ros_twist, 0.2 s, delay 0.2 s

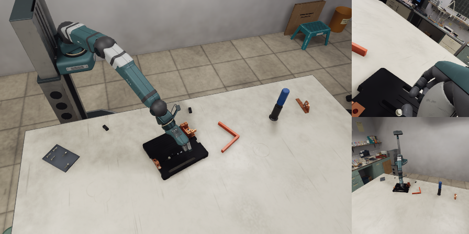R 506 -661 50, 23 -3 -97, 31 -95 10, 7, tips 18 31 106, 18 63 108, 6 44 74. Base. Camera 290 -1282 1047, 17 62 -76, 97 -26 0

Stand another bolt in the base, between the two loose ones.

twist: {linear: {x: 0.002, y: 0.003, z: 0.090}, angular: {x: 0.00, y: 0.00, z: 0.00}}
gripper: {position: 0.007}
thumb: {thumb_x: 0.000, thumb_y: 0.000, thumb_z: 0.000}
index: {index_x: 0.000, index_y: 0.000, index_z: 0.000}
middle: {middle_x: 0.000, middle_y: 0.000, middle_z: 0.000}
cmd_vel: {linear: {x: 0.000, y: 0.000}, angular: {z: 0.00}}
